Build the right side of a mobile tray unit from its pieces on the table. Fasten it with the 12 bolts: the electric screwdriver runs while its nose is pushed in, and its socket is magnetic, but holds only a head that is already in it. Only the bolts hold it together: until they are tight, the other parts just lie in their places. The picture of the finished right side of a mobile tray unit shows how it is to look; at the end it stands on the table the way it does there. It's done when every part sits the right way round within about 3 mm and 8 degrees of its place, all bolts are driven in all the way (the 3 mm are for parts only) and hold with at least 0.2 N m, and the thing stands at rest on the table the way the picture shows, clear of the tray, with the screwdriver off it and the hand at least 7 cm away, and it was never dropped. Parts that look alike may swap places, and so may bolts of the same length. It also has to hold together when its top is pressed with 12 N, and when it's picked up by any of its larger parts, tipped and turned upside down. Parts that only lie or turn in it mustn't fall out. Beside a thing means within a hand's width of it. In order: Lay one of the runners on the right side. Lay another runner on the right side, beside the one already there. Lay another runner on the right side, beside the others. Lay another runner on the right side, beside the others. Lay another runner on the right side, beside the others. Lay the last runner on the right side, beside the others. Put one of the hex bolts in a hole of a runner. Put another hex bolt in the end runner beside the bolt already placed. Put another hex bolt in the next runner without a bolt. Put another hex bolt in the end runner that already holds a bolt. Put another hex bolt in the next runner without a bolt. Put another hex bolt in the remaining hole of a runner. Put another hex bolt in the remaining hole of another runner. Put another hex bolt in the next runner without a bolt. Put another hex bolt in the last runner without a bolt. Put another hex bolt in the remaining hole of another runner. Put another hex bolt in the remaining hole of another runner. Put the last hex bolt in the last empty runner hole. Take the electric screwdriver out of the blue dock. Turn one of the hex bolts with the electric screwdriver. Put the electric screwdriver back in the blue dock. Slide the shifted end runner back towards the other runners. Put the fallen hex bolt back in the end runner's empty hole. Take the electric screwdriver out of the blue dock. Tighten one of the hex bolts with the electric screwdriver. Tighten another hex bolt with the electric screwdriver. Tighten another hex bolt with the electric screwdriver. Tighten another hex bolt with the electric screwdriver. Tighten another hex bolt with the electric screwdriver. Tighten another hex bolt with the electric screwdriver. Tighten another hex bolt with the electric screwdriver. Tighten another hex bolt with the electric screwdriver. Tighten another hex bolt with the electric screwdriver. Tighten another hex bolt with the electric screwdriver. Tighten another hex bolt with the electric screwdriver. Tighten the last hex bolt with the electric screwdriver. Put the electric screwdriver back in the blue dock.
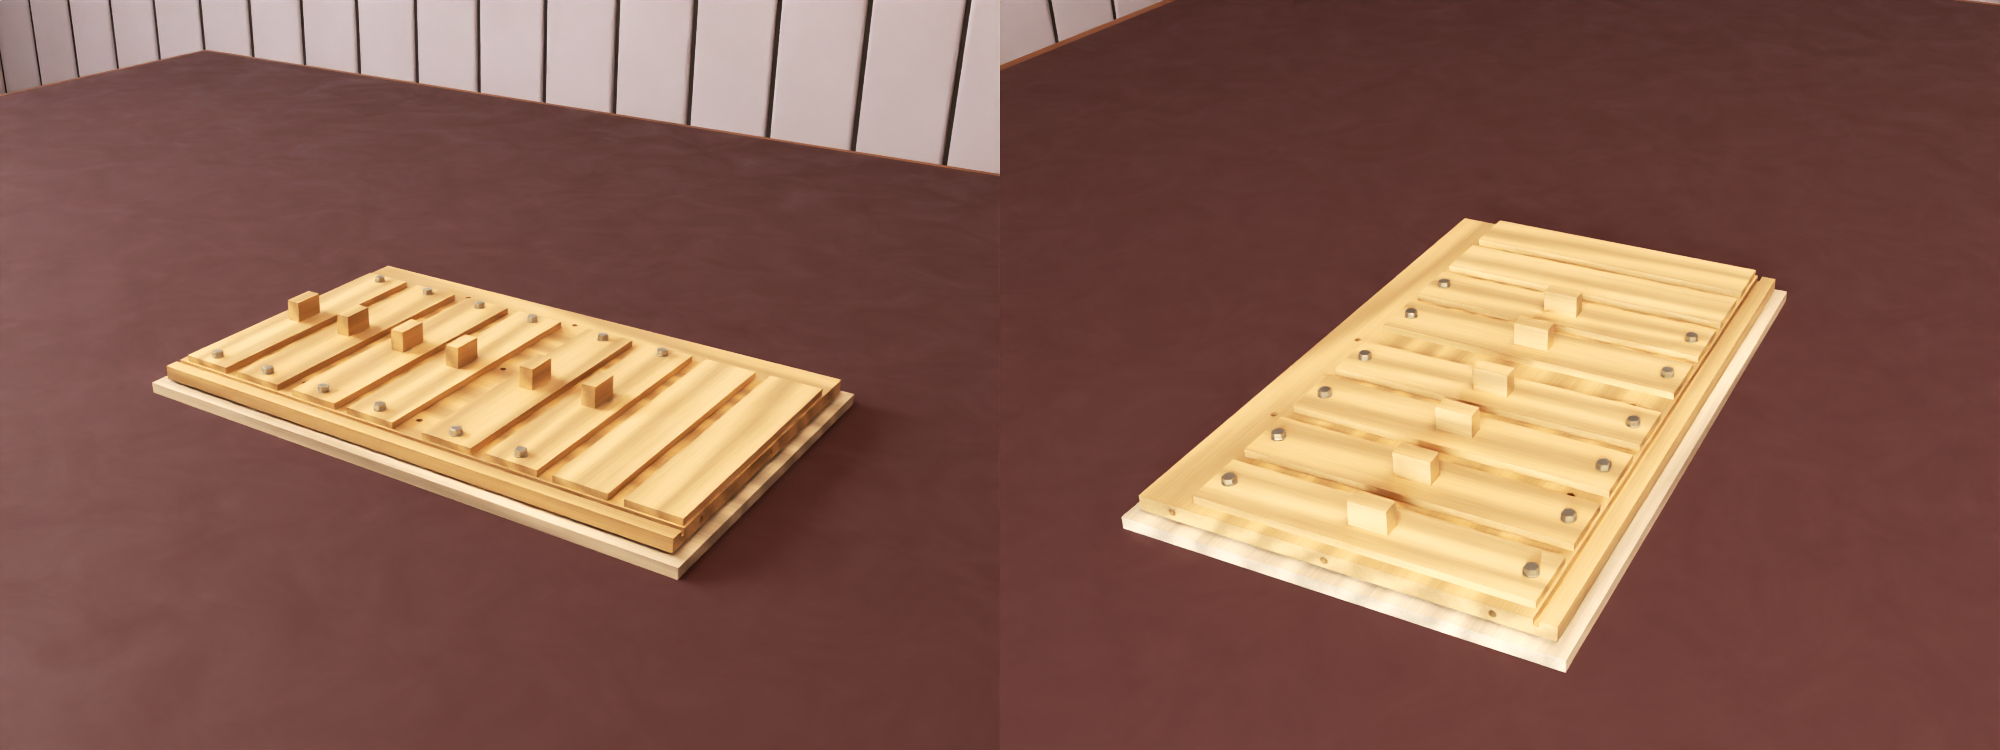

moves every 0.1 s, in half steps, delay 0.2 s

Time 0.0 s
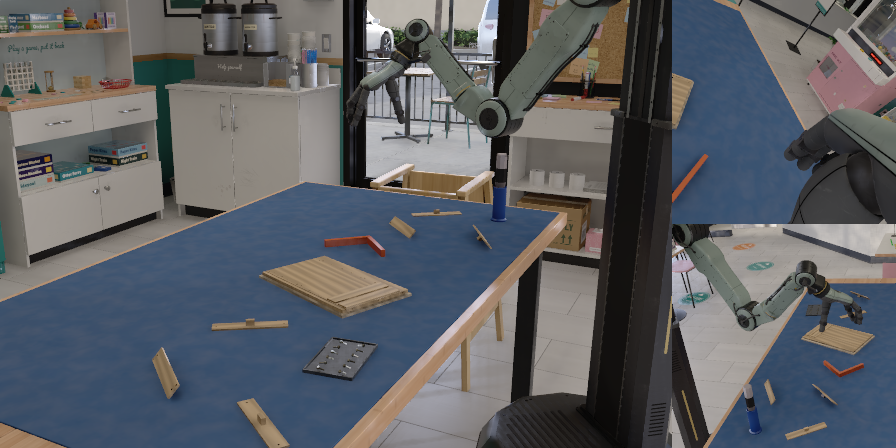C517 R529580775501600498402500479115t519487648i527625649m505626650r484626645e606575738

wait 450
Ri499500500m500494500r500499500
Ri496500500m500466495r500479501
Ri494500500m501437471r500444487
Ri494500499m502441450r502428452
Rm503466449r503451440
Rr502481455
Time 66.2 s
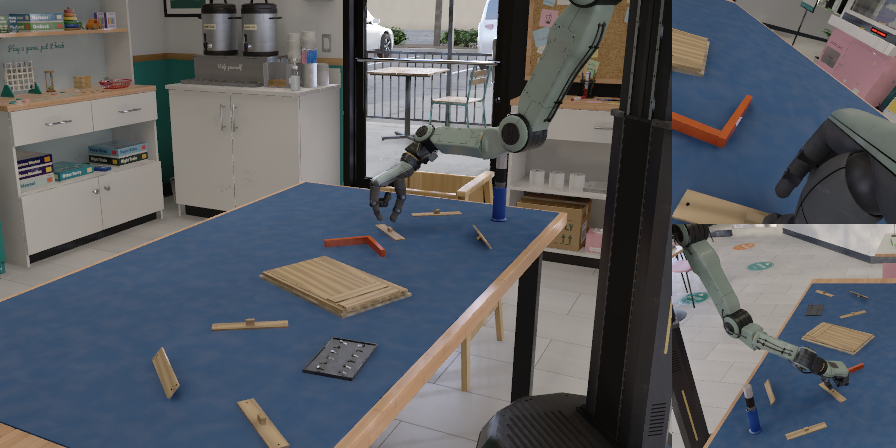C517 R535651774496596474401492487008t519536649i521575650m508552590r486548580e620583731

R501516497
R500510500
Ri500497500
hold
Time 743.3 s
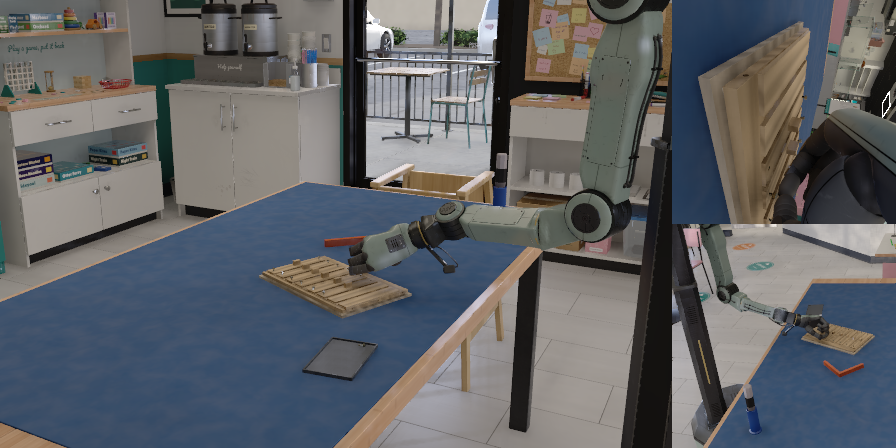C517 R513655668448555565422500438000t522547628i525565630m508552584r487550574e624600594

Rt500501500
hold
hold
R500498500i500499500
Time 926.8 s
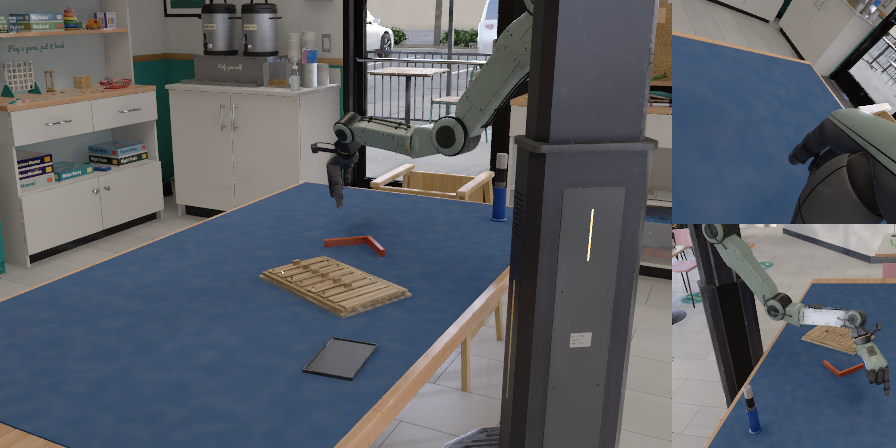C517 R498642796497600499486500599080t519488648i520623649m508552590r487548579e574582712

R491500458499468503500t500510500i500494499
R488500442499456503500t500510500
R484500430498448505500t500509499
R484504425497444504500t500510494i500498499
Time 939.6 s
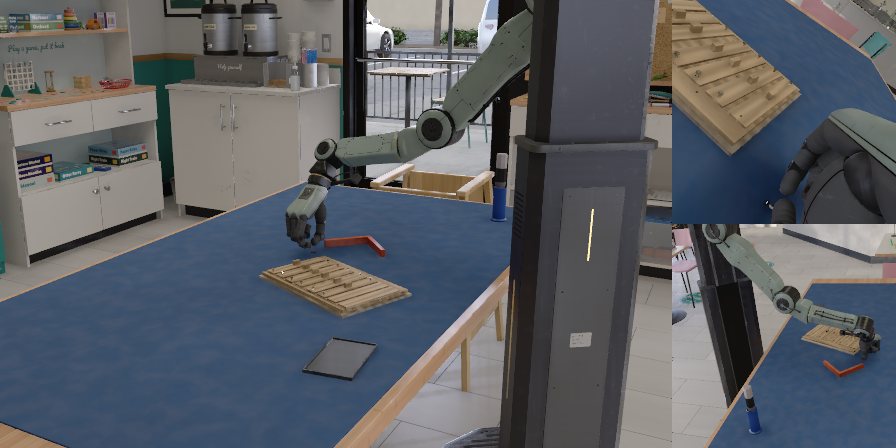C517 R482658725506600495435500424000t522543629i524569631m508552589r487549580e564577710

R504500498498530501500
R503500501497542499500
R504500500497552499500
R504500498497560499500
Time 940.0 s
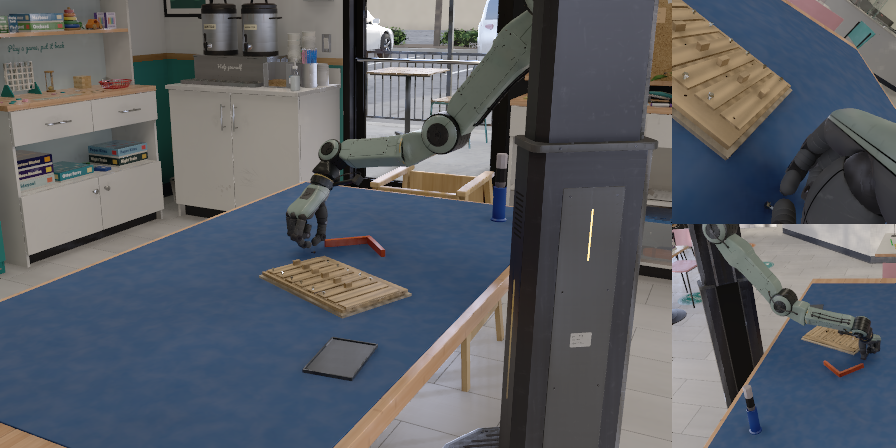C517 R482658725505600493426499433000t522543629i524569631m508552589r487549580e569581707

R505500497496562500500
R505500497496562502500
R505500497496560502500
R506500499498558501500
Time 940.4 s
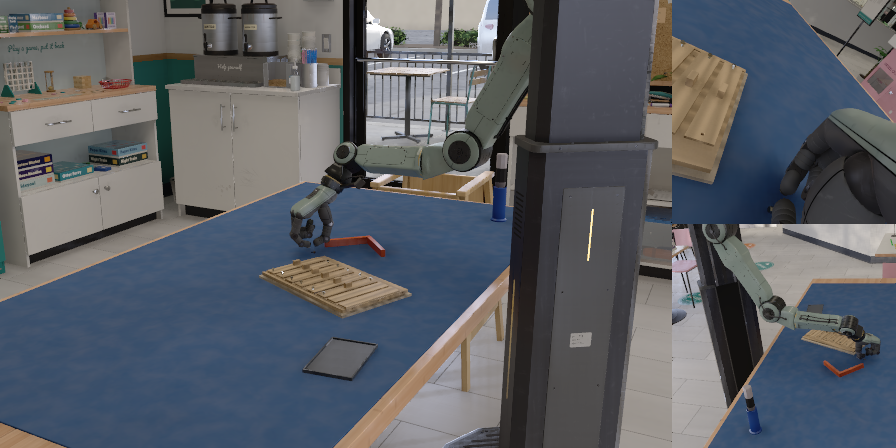C517 R482658724502599488404499471000t522543629i524569631m508552589r487549580e581590698

R504500498499556503500
R505500497499554503500
R505500497498552501500
R504500498499550503500
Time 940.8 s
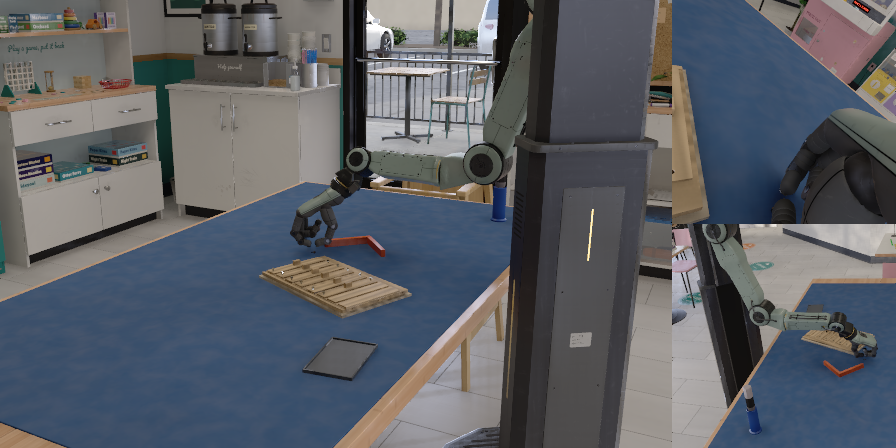C517 R483658724495599486401498516000t522543629i524569631m508552589r487549580e591595689

R503502496499548503500
R505502496499546503500
R505500496499546503500
R503500496499548503500
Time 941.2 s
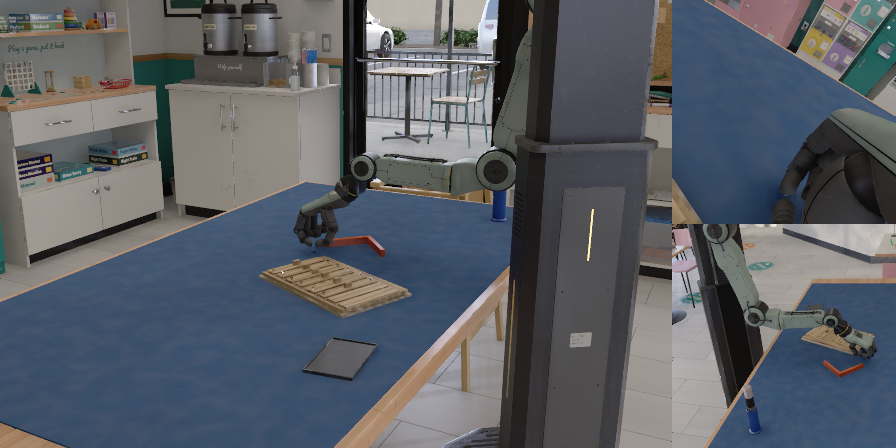C517 R484658724489599488415497553000t522543629i524569631m508552589r487549580e597597684

R503500496498548501500
R505502496498550501500
R505502497499552503500
R505502496501552502500
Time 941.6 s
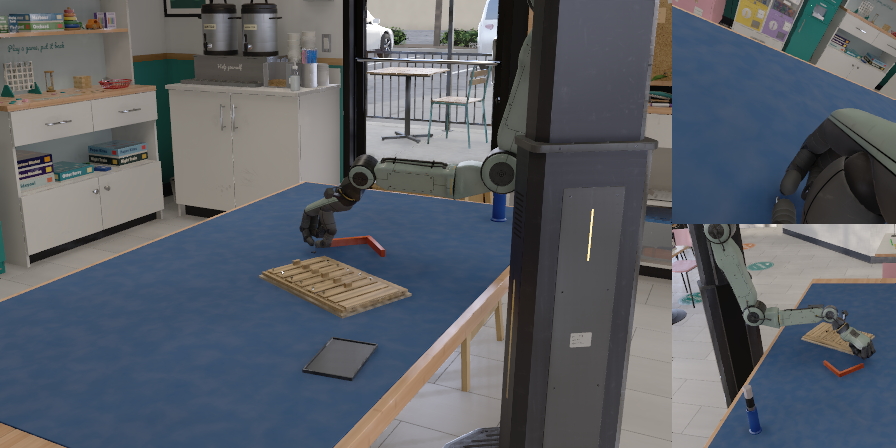C517 R484657724482598492440496580000t522543629i524569631m508552589r487549580e597598681

R503500496501556502500
R503500496499560503500
R504502494501562502500
R504500494500562500500
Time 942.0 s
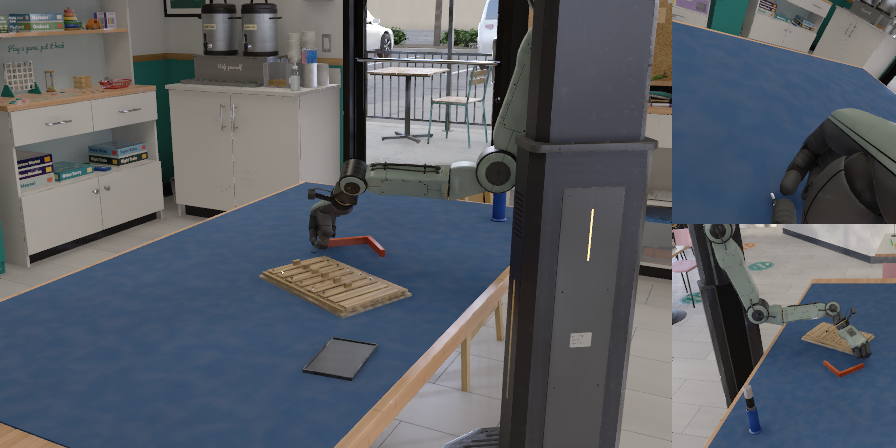C517 R485657724478597500477495597000t522543629i524569631m508552589r487549580e592597679

R502500495500562500500
R503500496501562502500
R502500495502558499500
R502500495502550499500
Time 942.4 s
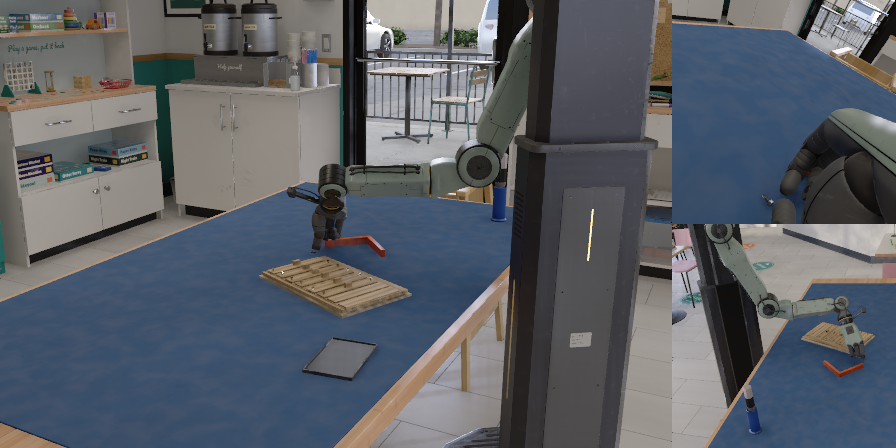C517 R486657723477597512525494597000t522543629i524569631m508552589r487549580e579592678

R501498497500538500500
R501500497499524498500
R502500499499512498500
R502500499
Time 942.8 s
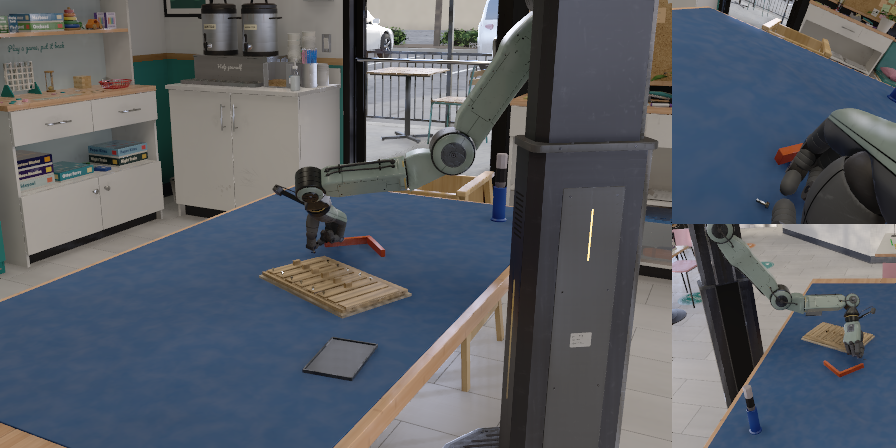C517 R487657723481596521559493581000t522543629i524569631m508552589r487549580e565585678

hold
hold
hold
hold
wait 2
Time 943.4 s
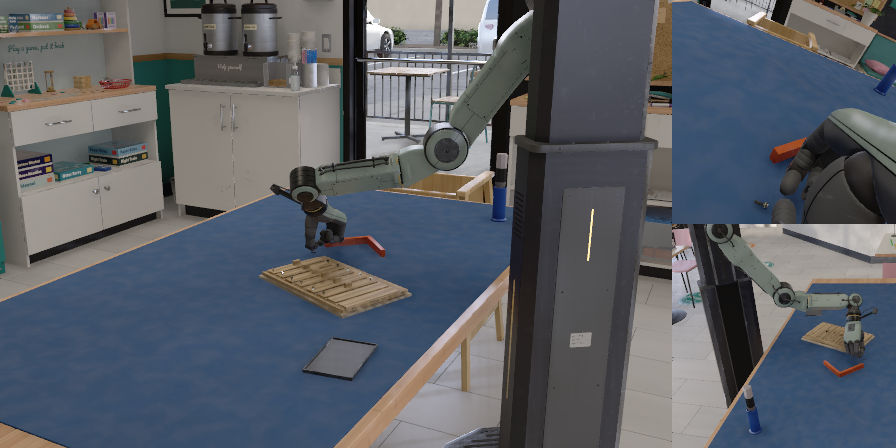C517 R487657723483596522563493578000t522543629i524569631m508552589r487549580e562583678

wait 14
R496502502
R494506505500498500500
R491512509500496500500
R491518509500494500500
R493516508
R495514504498498501500
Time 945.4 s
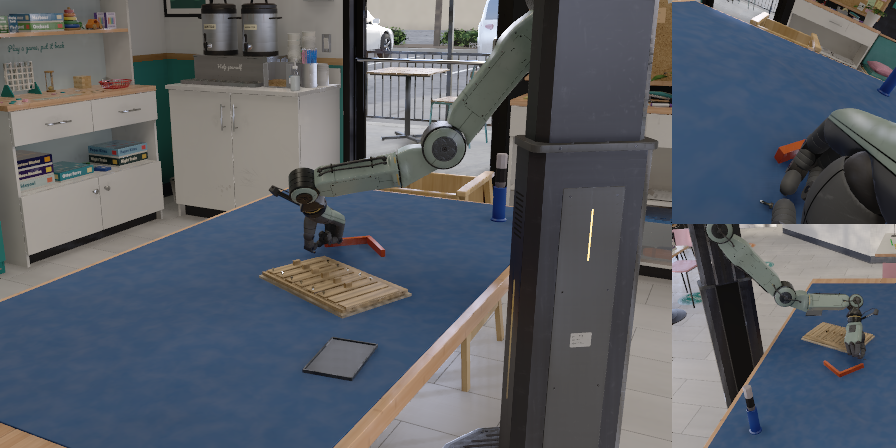C517 R486659724483596522562493578000t522543629i524569631m508552589r487549580e561582679

R498510501
R500506500
hold
hold
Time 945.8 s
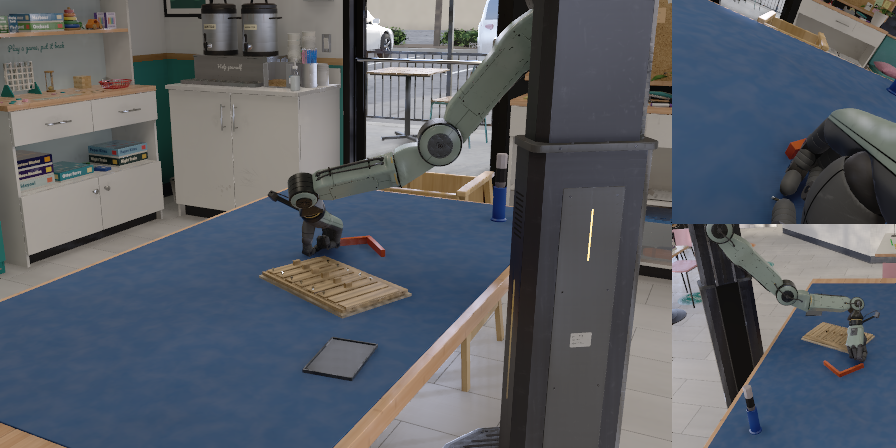C517 R484662725483596521560494580000t522543629i524569631m508552589r487549580e559581679

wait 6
Rt500504500i500496500
Rt500505500i500495500
Ri500495500
Rt500499500i500499500
Rt500500499i500499499m500500498r500500498
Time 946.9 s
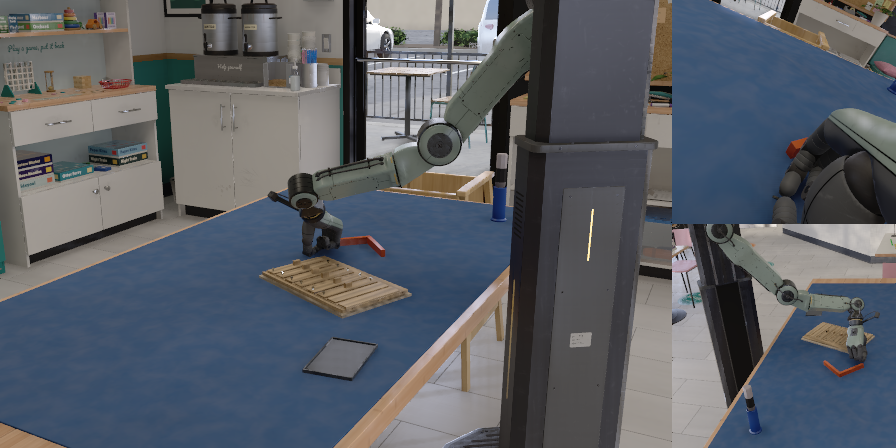C517 R484662725482596521560494580000t522546629i525567631m508552589r487549580e559580679

Rm500500497r500500497
Rt501502499i501498499m500500496r500500497
R500498500r500500497
R500496500i500498499m500500498
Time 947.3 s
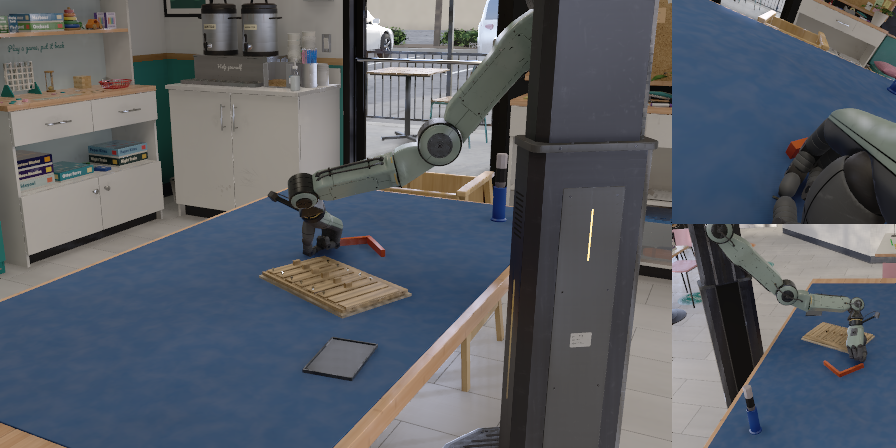C517 R484662725482596521560494580000t522546628i525566631m508552588r487549578e559581679

R500494500
R501492502m500500499
R501490502
R500488500
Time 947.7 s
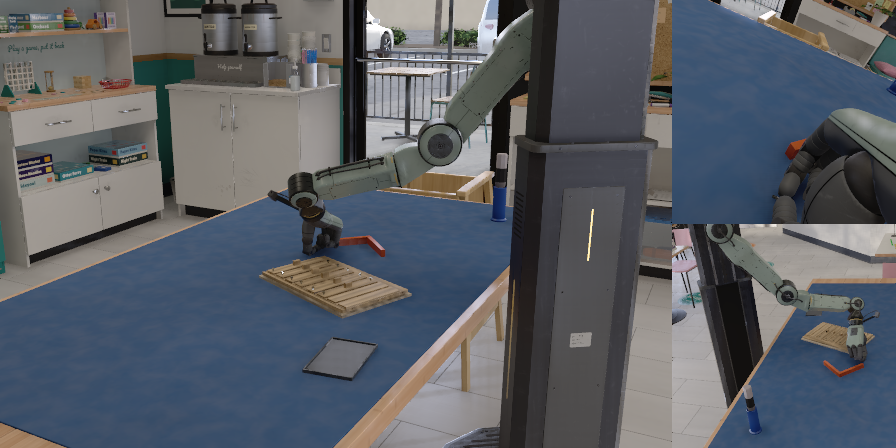C517 R484662725482596521560494580000t522546628i525566631m508553585r487549575e559581679

R500484500
R500488500
R500494500
hold
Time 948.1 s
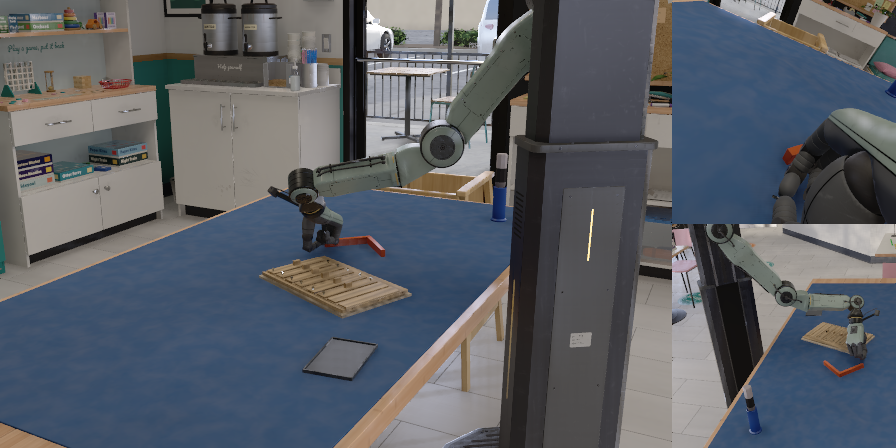C517 R484659725482596520560494580000t522546628i525566631m508553584r487549575e560582679

hold
hold
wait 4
R500500500499496498500
R499500498498492496500
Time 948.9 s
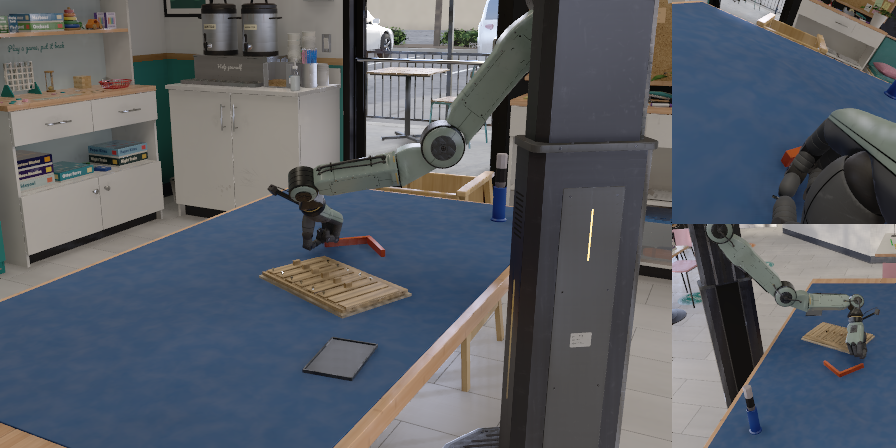C517 R484658725482596521560494580000t522546628i525566631m508553584r487549575e561582679

R501498497497486495500
R500496496497480493500
R501498493495474489500
R500496491494468487500
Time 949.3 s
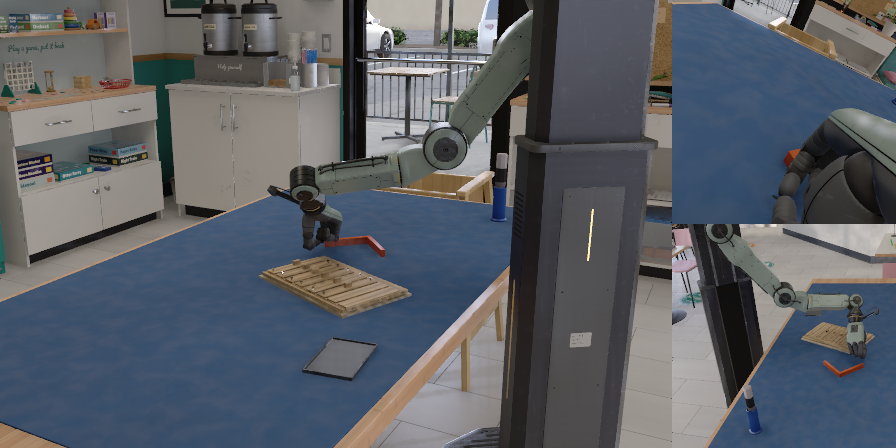C517 R484658724484597517553493585000t522546628i525566631m508553584r487549575e562583679

R500494491493468486500
R498494492495468485500
R498496492496466487500
R500498491496466487500
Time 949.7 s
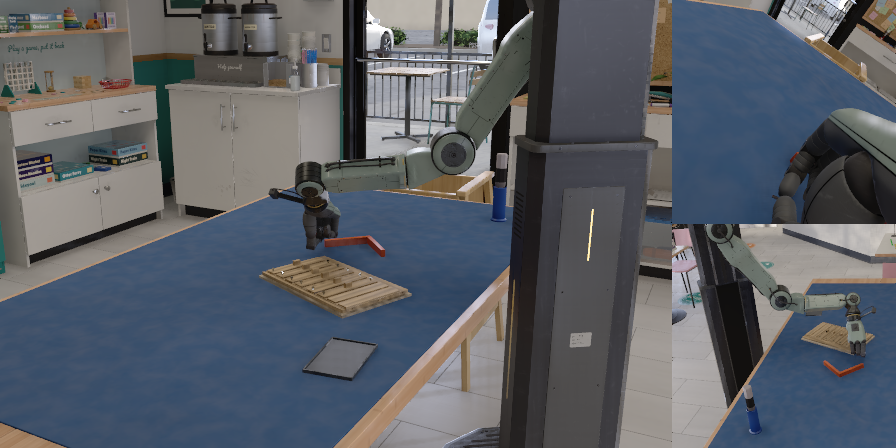C517 R484657722491599509531494595000t522546629i525566631m508553584r487549575e567586679

R499494489498468486500
R499494489499468485500
R499496489499468485500
R499496489499468485500
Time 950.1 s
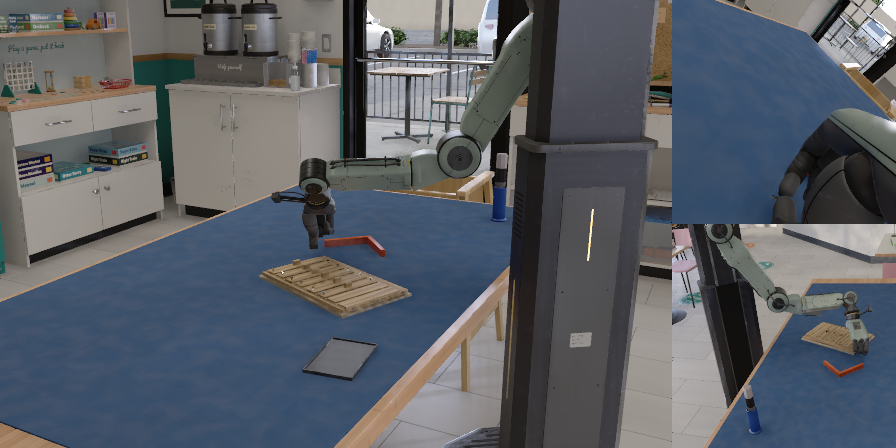C517 R484656720501600506505494600000t522546629i525566631m508553584r487549575e570588678

R497496490502466486500
R499496489504466485500
R498496487504468485500
R498496487505468487500
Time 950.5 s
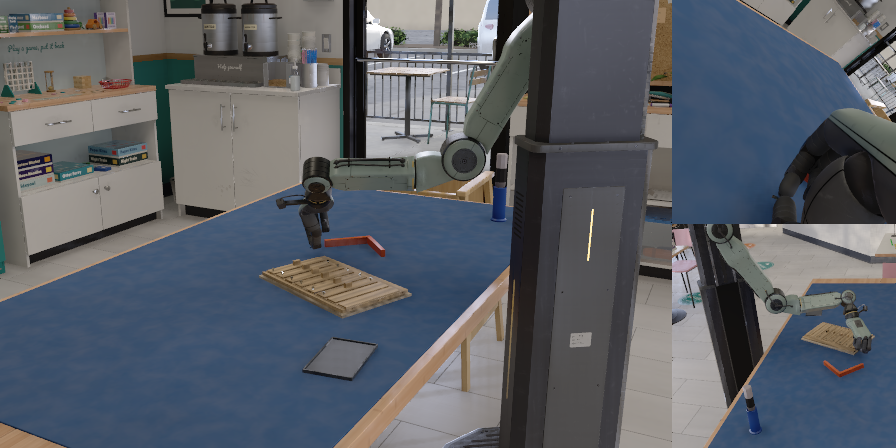C517 R484655717512599508478495598000t522546629i525566631m508553584r487549575e572589677

R499496489505468487500
R499496489505468487500
R500498487507466486500
R499498485509466487500
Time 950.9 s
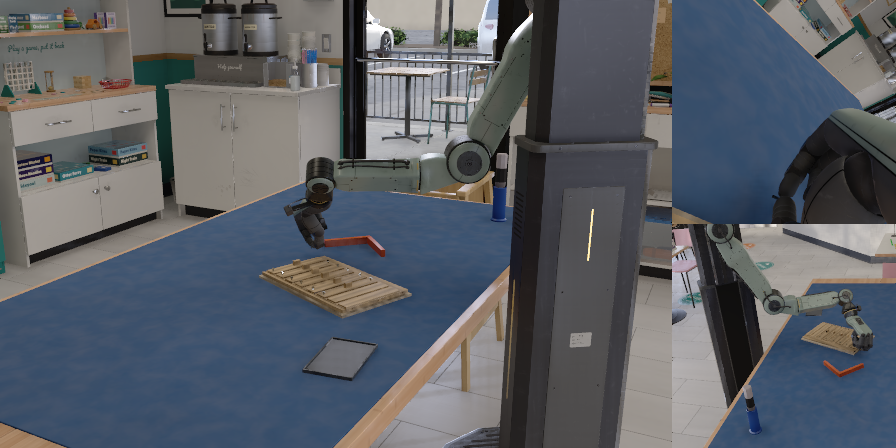C517 R484654715520597515454495589000t522546629i525566631m508553584r487549575e575590676

R499496485510468489500
R500496487510468489500
R501498488510468489500
R503498488511468490500
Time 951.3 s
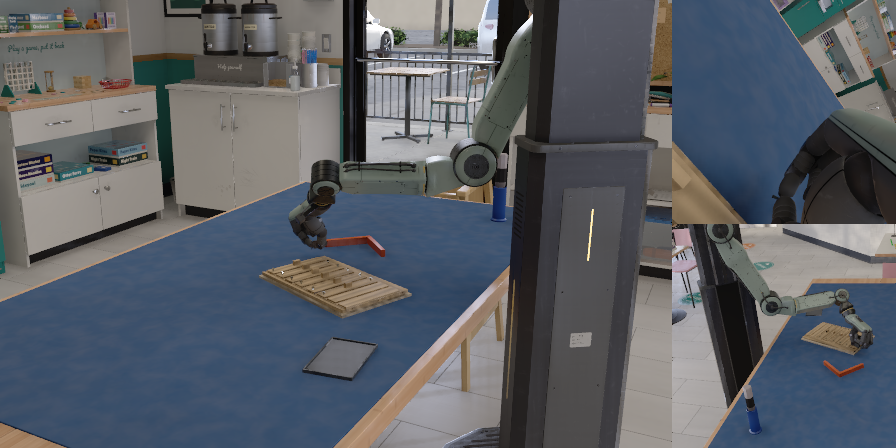C517 R484654712525593528433496574000t522546629i525566631m508553584r487549575e578592675

R503496488512466492500
R503498488512466492500
R503498488512468492500
R505498487514468493500
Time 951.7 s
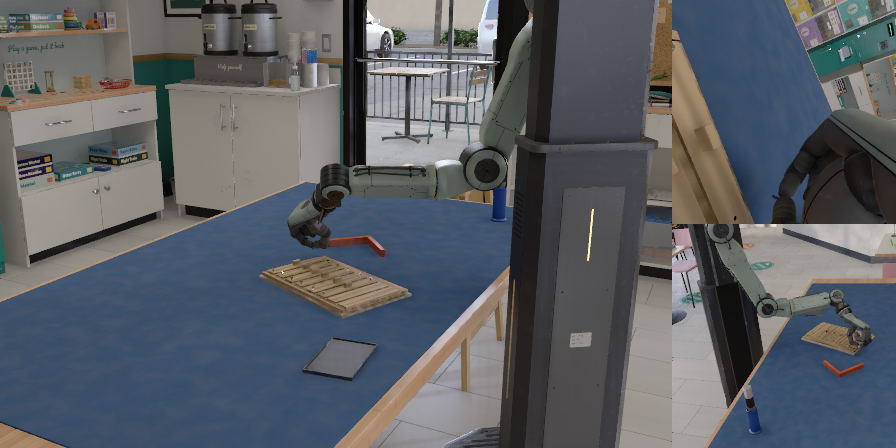C517 R484653709523588542416497554000t522546629i525566631m508553584r487549575e584594674

R503496488515466495500
R505498487513466496500
R505498487513468496500
R506498488514468498500
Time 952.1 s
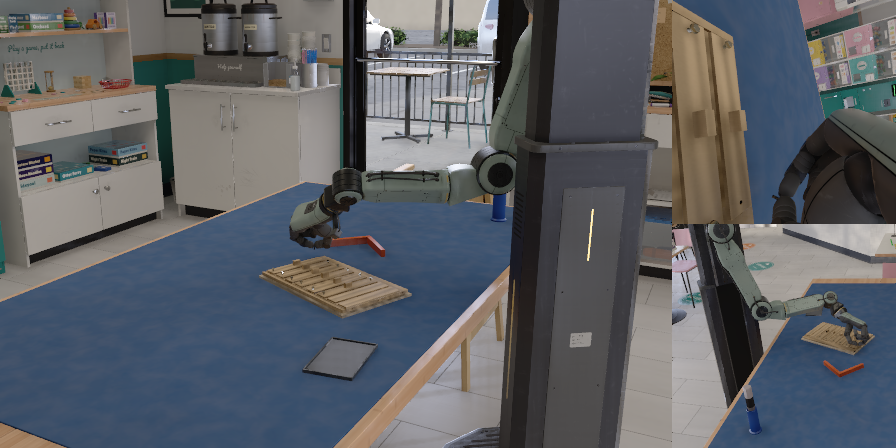C517 R485652707515581556405497530000t522546629i525566631m508553584r487549575e591596673

R506500488514468498500
R506500488515466499500
R506498488516466501500
R506498488516468501500
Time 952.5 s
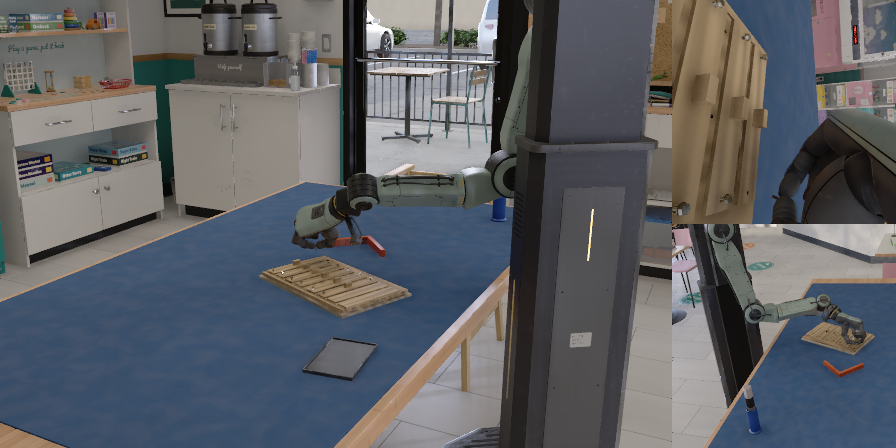C517 R485652704502574567400498505000t522546629i525566631m508553584r487549575e599598673

R506498490516468501500
R506498490514468502500
R506498490513468505500
R507500492513468505500
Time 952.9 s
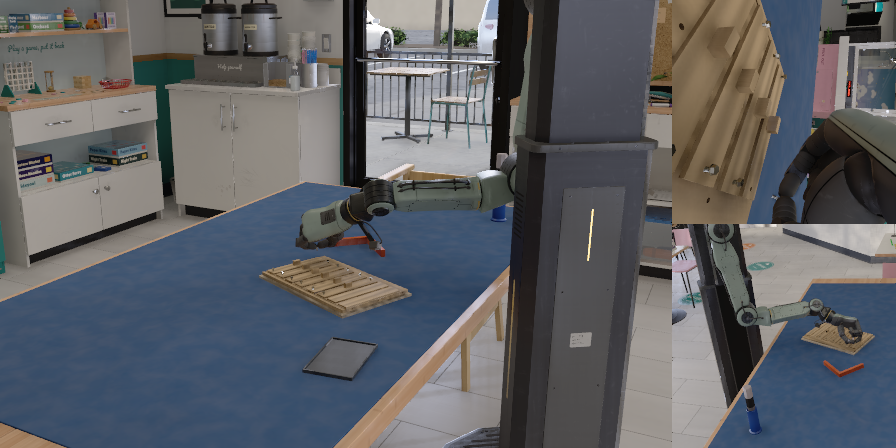C517 R486651702484565574402499479000t522546629i525566631m508553584r487549575e608600673

R508504494513472505500
R504508494511478504500
R503514496505484502500
R502516499503490501500
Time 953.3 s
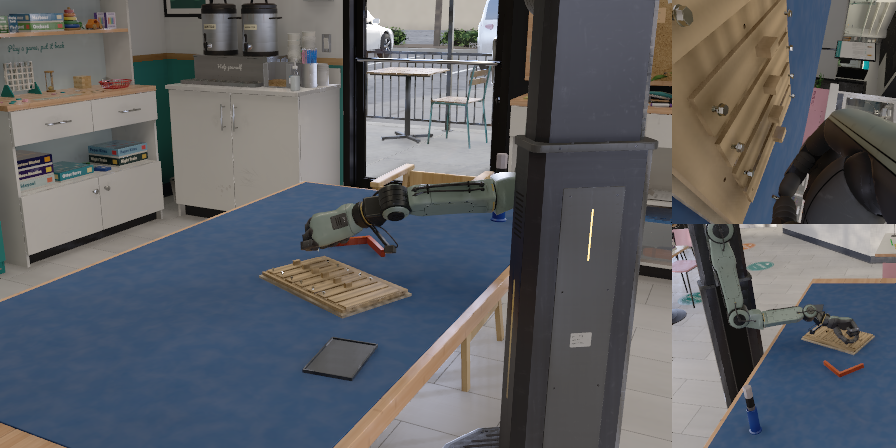C517 R487651700465557574409500458000t522546629i525566631m508553584r487549575e617600674

R502514499
R499510498
R500506500
hold
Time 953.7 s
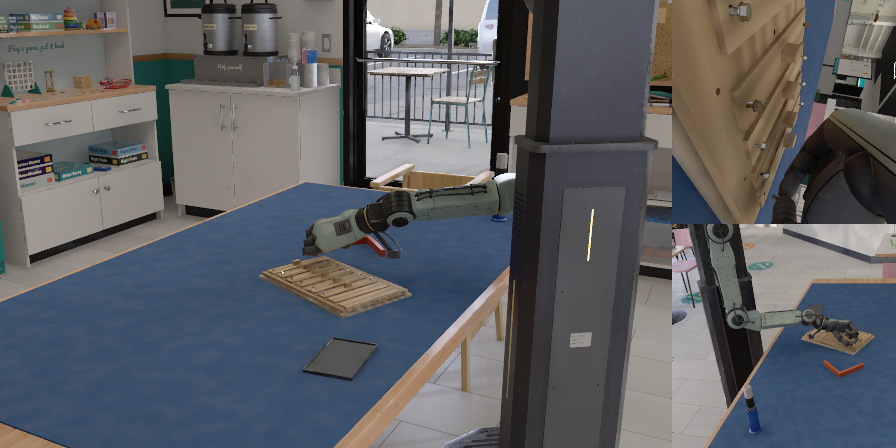C517 R487654699460555573412500452000t522546629i525566631m508553584r487549575e619600674

hold
hold
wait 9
R499502498500502500500
R501504497500508500500
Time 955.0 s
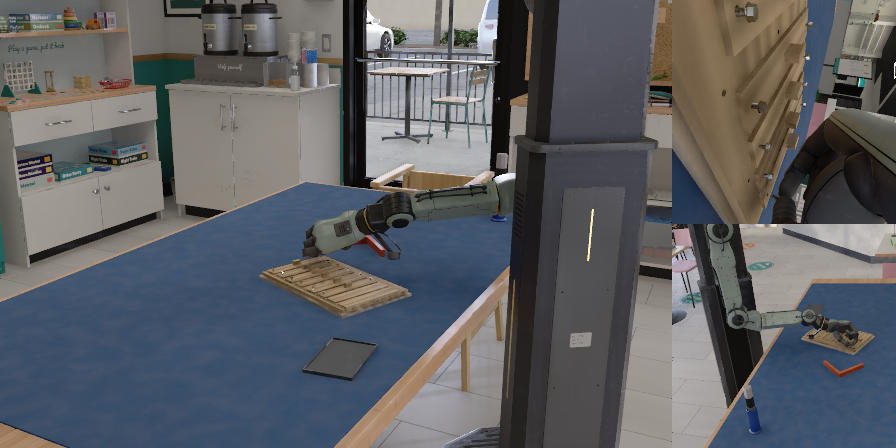C517 R487655699460555573412500452000t522546629i525566631m508553584r487549575e619600674

R502504499500508500500
R500502500
hold
hold
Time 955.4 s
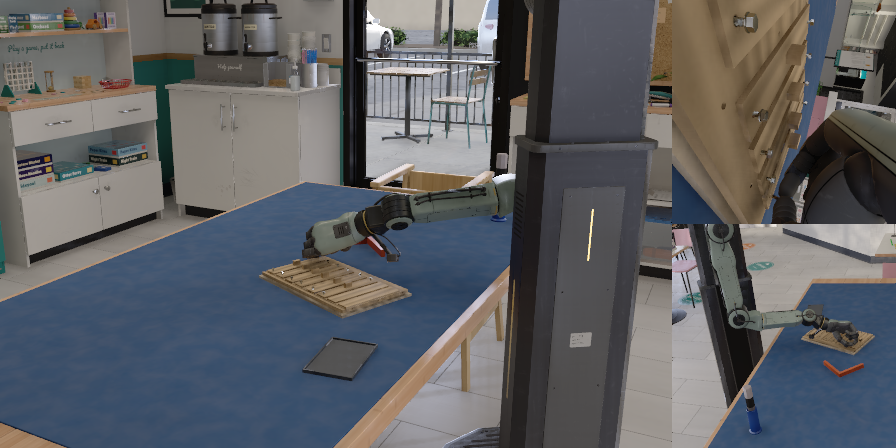C517 R487655699463555575410500456000t522546629i525566631m508553584r487549575e618600674

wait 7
R501502502
hold
hold
hold
hold
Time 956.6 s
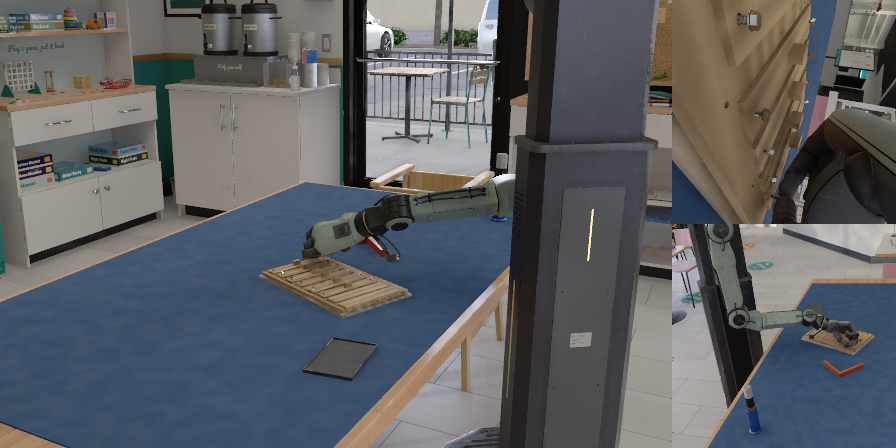C517 R487656699463555575410500456000t522546629i525566631m508553584r487549575e618600674

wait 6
R500502500
R500504500
R500504500
R500504500
hold
hold
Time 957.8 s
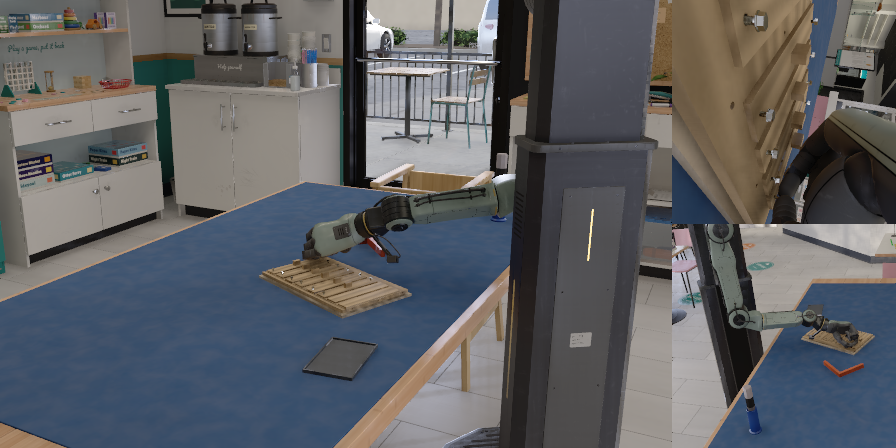C517 R487656699463555575410500456000t523546628i525565631m508552584r487549575e617600674

hold
hold
hold
Rt500501500i500499500
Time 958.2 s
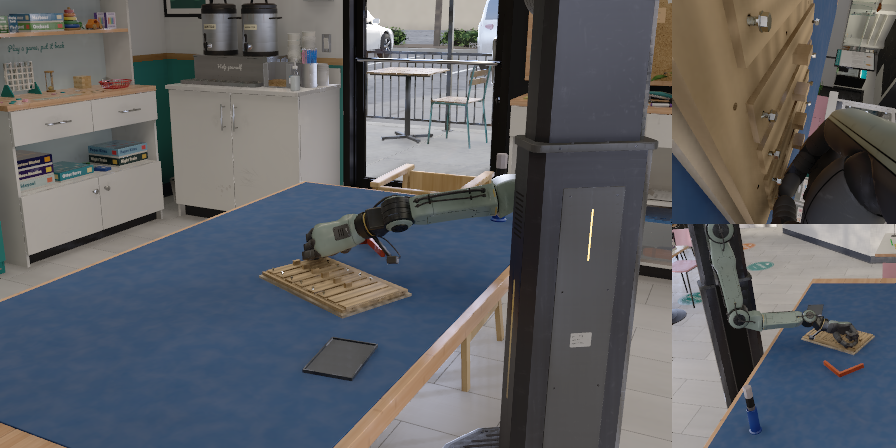C517 R487656699463555575410500456000t523546628i525565631m508553584r487549575e617600674

Rt500499500i500499500
Ri500501500
R500500500
Rt500498500i500502500
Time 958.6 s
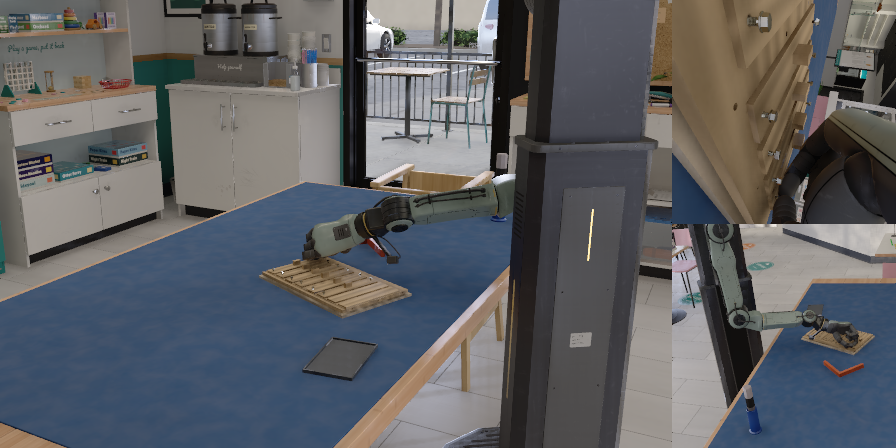C517 R487657699463555575410500456000t523546628i525565631m508552584r487549575e617600674

Rt500497500i499504500m500500501r500500501
Rt500498500m500500503r500500502
Ri500502500m500500504r500500503
R500498500r500500503
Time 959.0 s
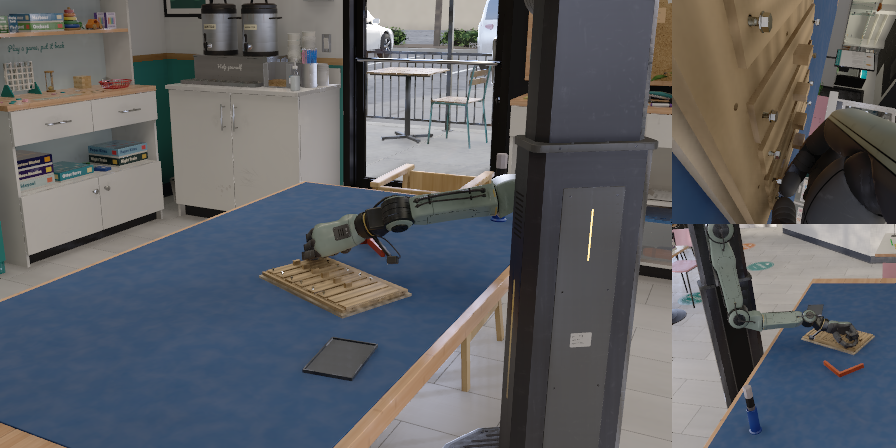C517 R487657699463555575410500456000t522544628i525568631m508552584r487549575e617600674

R501494497m500500502
R503490496r500500502
R503484496m500500501
R503482496
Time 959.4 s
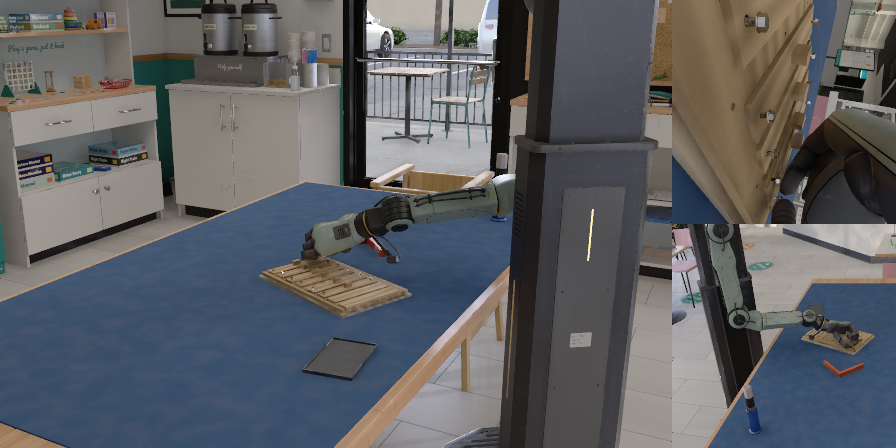C517 R487656699463555575410500456000t522543628i524570631m508552588r487549579e618600674

R503480496
R501484497
hold
R500498500
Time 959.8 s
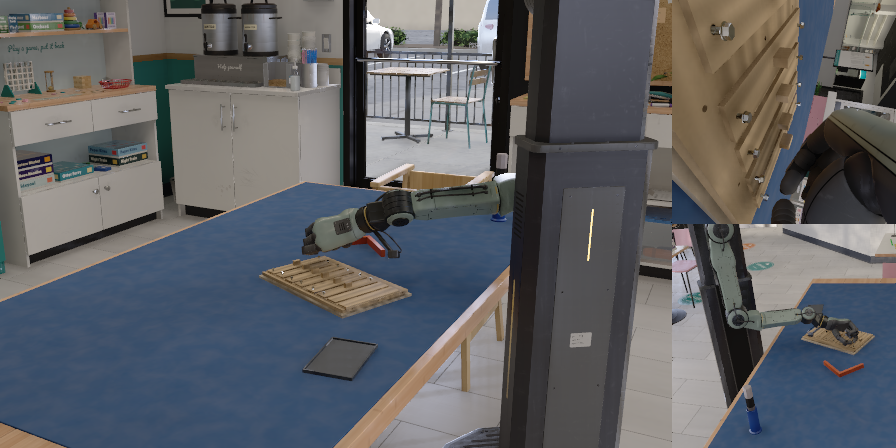C517 R488652698463555575410500456000t522543628i525570631m508552589r487549580e619600674

hold
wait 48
R500494500
R501484502
R501476502
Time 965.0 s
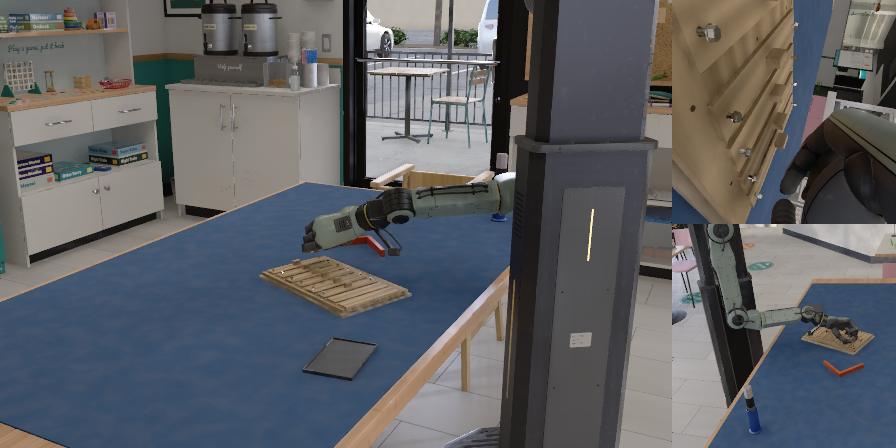C517 R488651698463555575410500456000t522543628i525570631m508552589r487549580e619600674

R500474500
R499480498
R499490498
hold
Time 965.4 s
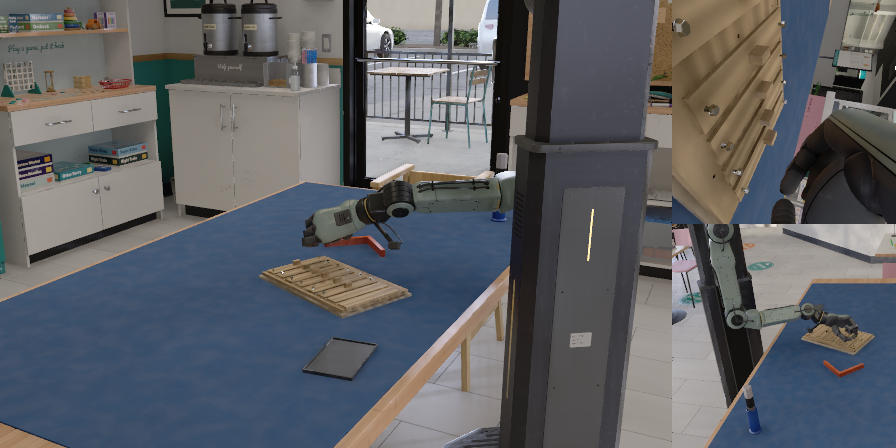C517 R488647698463555575410500456000t522543628i525570631m508552589r487549580e620600674

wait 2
Rt500500501i500501501m500500501
Rt500493509i499510511m499500510
Rt500478518i500529519m498512535
Rt499459519i501546516m499545554
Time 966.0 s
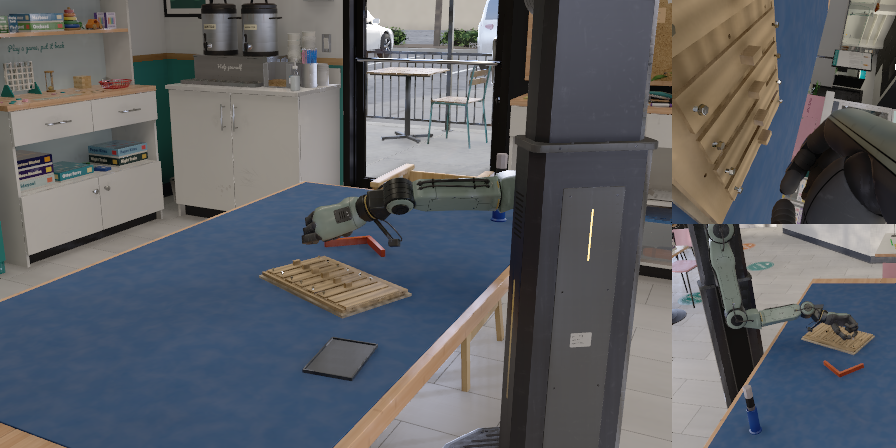C517 R488646698463555575410500456000t522543629i525570631m508552589r487549580e620600674

Rt500455510i505539506m501562545
Rt499469501i507521500m502553522
Rt498484497i505509498m502532504
Rm501515500
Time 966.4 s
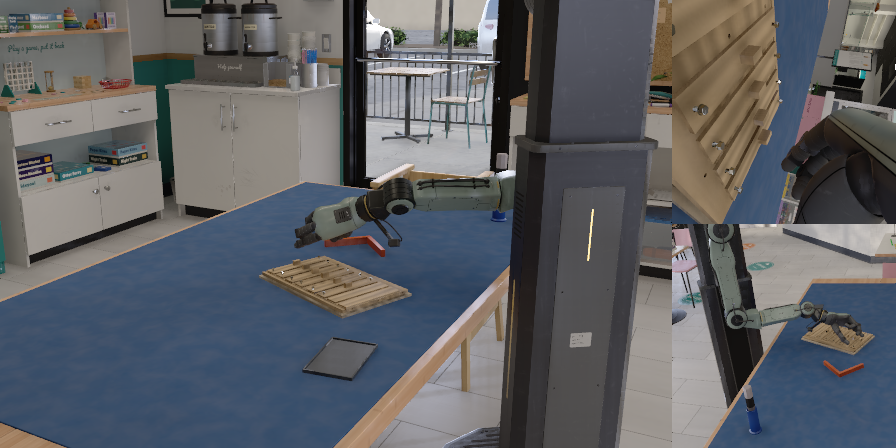C517 R488646698463555575410500456082t522502650i525616651m506592646r487549580e620600674

hold
hold
hold
hold
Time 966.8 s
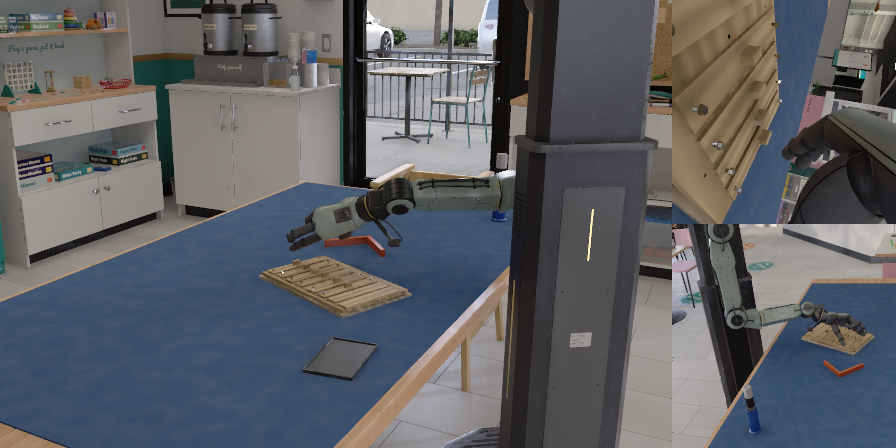C517 R488645698463555575410500456115t520487647i530625649m508625650r487549580e620600674

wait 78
R501500502t500502500i500496500m500498500
R508496507497504499500t499505501i500493501m500495500
R519492511492508497500t499508501i500491500m500491500
R533488522484514494500t500509501i500490500m500490500
R547484533478520491500t500510500i500490500m500489500
R564480545471526490500t500510500i500490500m500490500
